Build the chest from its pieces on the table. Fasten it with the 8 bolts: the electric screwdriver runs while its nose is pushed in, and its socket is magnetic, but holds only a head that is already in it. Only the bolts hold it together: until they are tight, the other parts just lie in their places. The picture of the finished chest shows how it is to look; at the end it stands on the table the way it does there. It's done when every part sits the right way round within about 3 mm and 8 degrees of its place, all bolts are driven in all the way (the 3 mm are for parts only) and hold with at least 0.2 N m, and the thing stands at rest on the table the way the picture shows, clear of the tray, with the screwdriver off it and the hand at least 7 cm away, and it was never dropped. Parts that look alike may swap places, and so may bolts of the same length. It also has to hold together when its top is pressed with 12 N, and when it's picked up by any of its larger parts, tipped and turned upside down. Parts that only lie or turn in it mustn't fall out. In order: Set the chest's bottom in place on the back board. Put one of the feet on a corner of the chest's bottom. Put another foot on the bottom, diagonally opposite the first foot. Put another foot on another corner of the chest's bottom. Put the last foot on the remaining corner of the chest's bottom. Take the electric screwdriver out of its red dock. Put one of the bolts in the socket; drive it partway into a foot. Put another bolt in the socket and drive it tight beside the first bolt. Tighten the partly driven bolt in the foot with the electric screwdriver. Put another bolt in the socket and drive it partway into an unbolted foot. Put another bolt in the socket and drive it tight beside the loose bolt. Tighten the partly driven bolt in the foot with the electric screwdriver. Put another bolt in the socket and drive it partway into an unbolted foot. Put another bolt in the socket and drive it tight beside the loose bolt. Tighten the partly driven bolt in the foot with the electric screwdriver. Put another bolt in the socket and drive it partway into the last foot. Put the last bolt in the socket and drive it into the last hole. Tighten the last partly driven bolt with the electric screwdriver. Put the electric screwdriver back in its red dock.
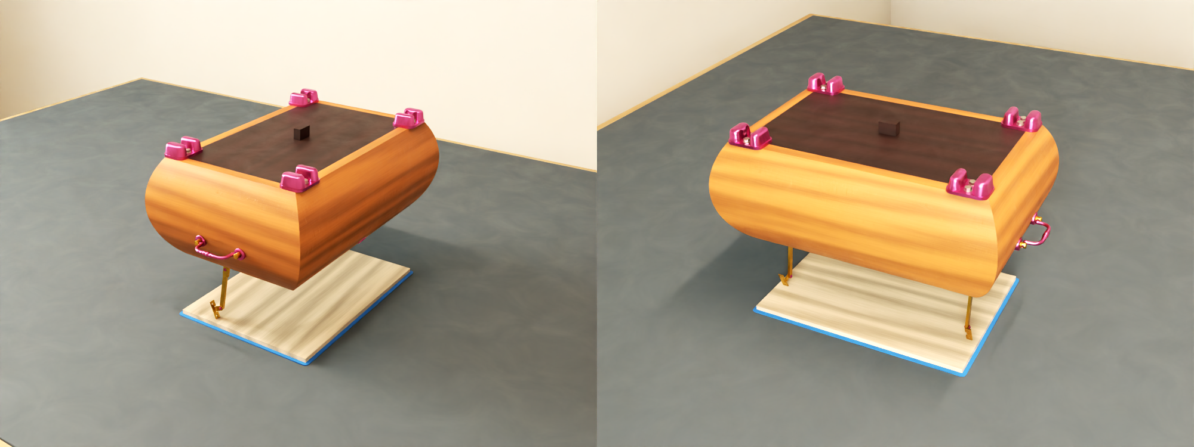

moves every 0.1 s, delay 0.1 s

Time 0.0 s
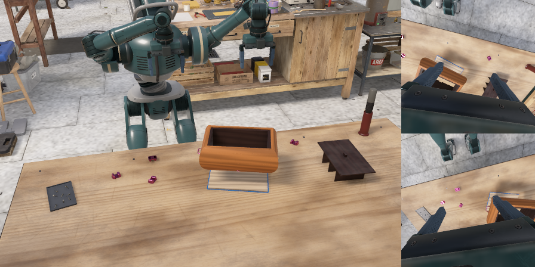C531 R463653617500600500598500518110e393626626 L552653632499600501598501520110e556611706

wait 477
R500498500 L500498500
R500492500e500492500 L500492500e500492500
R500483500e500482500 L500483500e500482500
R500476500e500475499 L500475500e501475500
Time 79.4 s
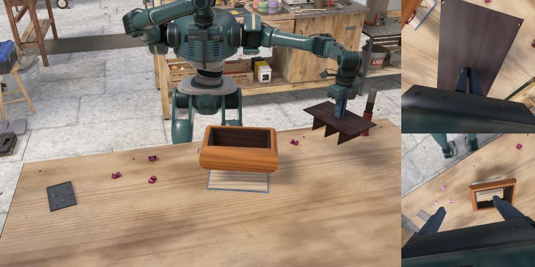C531 R500634603500600500600500492110e434607629 L621679575498600499583502555007e623640650

L452477498499486501500
L451482497500487501500
L450485497500487501500
L449489497500486501500e487494485
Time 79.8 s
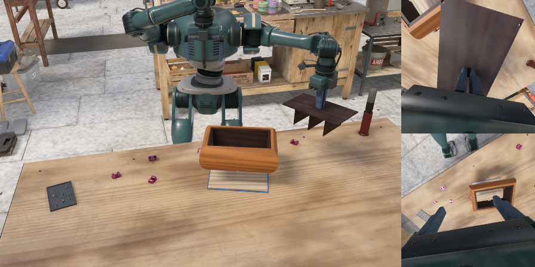C531 R500634603500600500600500492110e434606629 L601670574499600497571503570007e620637646

L448492497499486501500
L448495496499486501500
L448498495499486501500
L449500496500486501500
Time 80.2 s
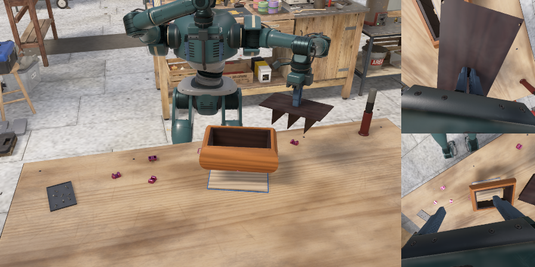C531 R500634603500600499600500492110e435607629 L579667572498600496555504583007e614635639

L448499497500487501500
L448499497499487501500e476496480
L448501497499486501500
L448502496499486501500
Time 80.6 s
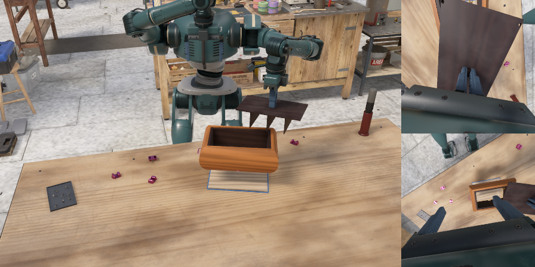C531 R500634603500600500600500492110e434607629 L557667571498600495537506593007e604635630

L449505496499487501500
L452508497499487501500e470500484
L457513498499488501500
L473514499500491501500
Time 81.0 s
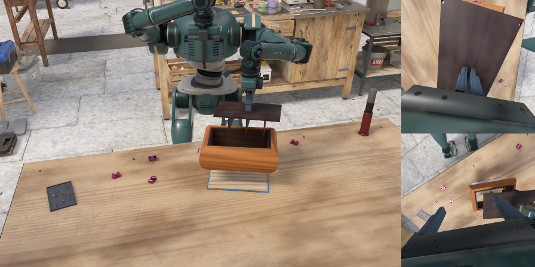C531 R500634603500600500600500492110e434606629 L536670569499600494518507598007e592635622

L488513500500495501500
L498510500
L500506500
L499503500500499500500
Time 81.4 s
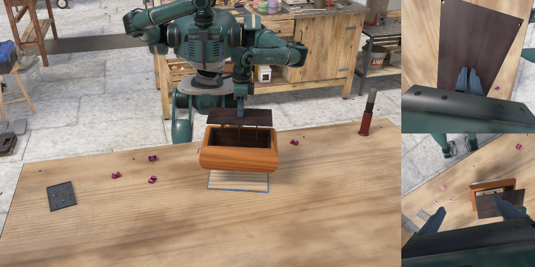C531 R500634603500600499600500492110e434607629 L531675569498600493512507599007e587637620

hold
hold
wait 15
L500501500
L500506500
